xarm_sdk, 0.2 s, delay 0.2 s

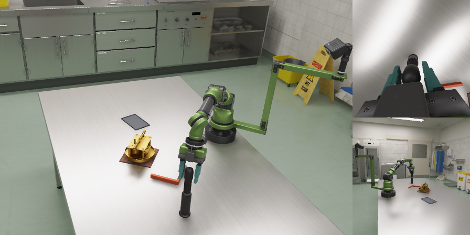R 640 29 187, 29 1 -96, 5 -100 0, 50. Camera 1715 333 1079, -82 -28 -50, -36 93 7
arm.set_servo_cartesian([640.2, 29.0, 186.7, -179.9, -16.6, 2.7])
arm.set_gripper_position(449)

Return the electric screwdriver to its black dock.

arm.set_servo_cartesian([632.5, 29.2, 213.7, -179.9, -16.6, 2.7])
